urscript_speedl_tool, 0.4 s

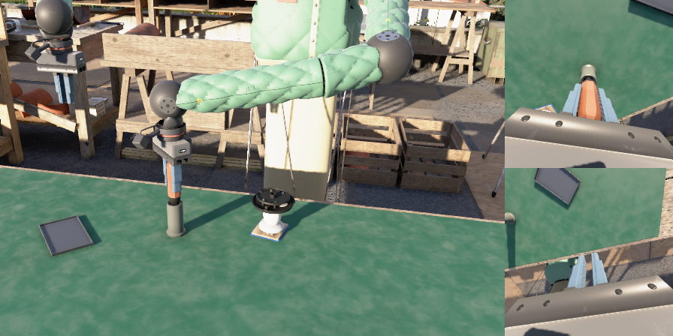R -476 385 1230, 1 100 0, -98 1 19, 12. L -175 531 1037, 0 100 0, -57 0 82, 29. Base. Camera 668, 1 42 91, 100 -3 0

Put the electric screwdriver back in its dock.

speedl(in_tool([0.000, 0.000, 0.000, 0.00, 0.00, 0.00]), a=5) # right
rq_move(227) # right
speedl(in_tool([0.002, -0.001, 0.018, 0.00, 0.00, 0.00]), a=5) # left
rq_move(255) # left
set_base([0.000, 0.000, 0.000])
